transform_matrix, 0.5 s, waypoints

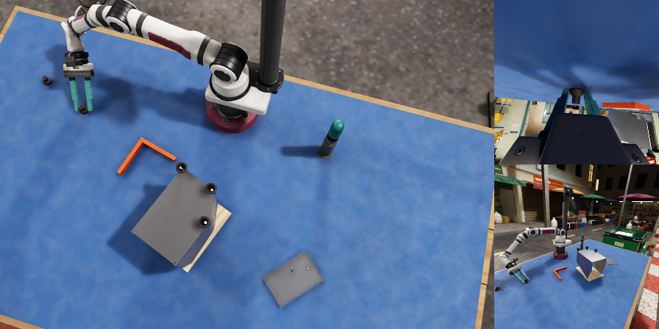R 135 -462 15, 77 23 -59, -29 96 -1, 30. Camera 560 228 1307, -29 -10 -95, -29 96 -1
matrix: -0.560 -0.294 0.775 0.135 -0.178 0.956 0.234 -0.462 -0.809 -0.007 -0.587 0.015; gripper: 0.030

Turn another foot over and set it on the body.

matrix: -0.573 -0.294 0.765 0.136 -0.182 0.956 0.232 -0.461 -0.799 -0.006 -0.601 0.020; gripper: 0.024
